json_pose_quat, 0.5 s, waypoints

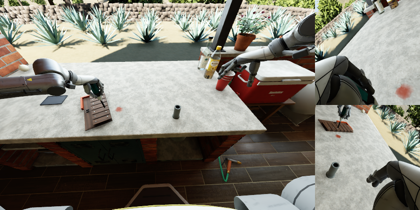R 539 -378 281, 0 0 -100, 64 77 0, 104, tips 9 -10 133, 26 112 135, 7 112 136, -11 43 71. L 622 323 153, 6 -1 -100, -84 53 -6, 21, tips 16 -32 133, 25 -65 135, 6 -75 136, -12 -66 131. Base. Camera 135 -4 552, 69 -3 -72, -4 -100 0
{"right": {"position": [0.539, -0.378, 0.281], "rotation": [0.001, -0.342, -0.940, 0.001], "gripper": 0.104, "thumb": [0.009, -0.010, 0.133], "index": [0.026, 0.112, 0.135], "middle": [0.007, 0.112, 0.136], "ring": [-0.011, 0.043, 0.071]}, "left": {"position": [0.622, 0.323, 0.153], "rotation": [0.024, -0.482, 0.875, -0.021], "gripper": 0.021, "thumb": [0.016, -0.032, 0.133], "index": [0.025, -0.065, 0.135], "middle": [0.006, -0.075, 0.136], "ring": [-0.012, -0.066, 0.131]}, "base": [0.000, 0.000, 0.000]}

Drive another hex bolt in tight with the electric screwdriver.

{"right": {"rotation": [0.001, -0.342, -0.940, 0.000], "gripper": 0.103, "thumb": [0.009, -0.010, 0.134], "ring": [-0.011, 0.043, 0.070]}, "left": {"position": [0.622, 0.322, 0.147], "rotation": [0.023, -0.482, 0.875, -0.021], "gripper": 0.007, "thumb": [0.012, -0.057, 0.124], "index": [0.023, -0.060, 0.133], "middle": [0.006, -0.058, 0.129], "ring": [-0.011, -0.060, 0.129]}}
